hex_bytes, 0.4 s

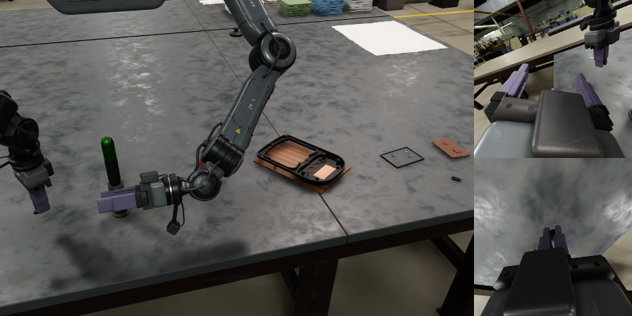R -476 680 795, 0 100 0, 70 0 -72, 10. L -273 575 686, -96 0 -27, -23 50 83, 94. Base. Camera 758, 0 56 83, 100 0 0

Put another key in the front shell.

7FB8577E87B18A7800E9C7FD7FE8988008008006CF800800800
